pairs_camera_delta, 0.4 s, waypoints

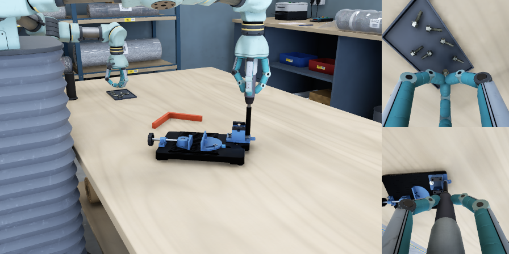R 164 -106 1056, 1 94 34, 73 23 -64, 22, tips 0 -19 145, 17 9 146, -16 9 146. L -323 -181 1711, 0 94 34, -95 11 -30, 1, tips 0 8 133, 8 -5 133, -7 -4 132. Base. Camera 438, -1 -94 -34

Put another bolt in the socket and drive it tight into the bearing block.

R: position x=+0 y=+4 z=+1 rotation rx=+0.1 ry=-0.1 rz=+0.1 grip=-15 thumb thumb_x=+2 thumb_y=+24 thumb_z=-14 index index_x=-30 index_y=-22 index_z=-24 middle middle_x=+24 middle_y=-15 middle_z=-16 | L: position x=+3 y=-59 z=-33 rotation rx=-1.1 ry=+7.8 rz=+1.5 grip=-1 thumb thumb_x=+0 thumb_y=-4 thumb_z=-2 index index_x=-4 index_y=+4 index_z=-4 middle middle_x=+3 middle_y=+2 middle_z=-1 | base forward=+0 left=+0 turn_left=+0.0
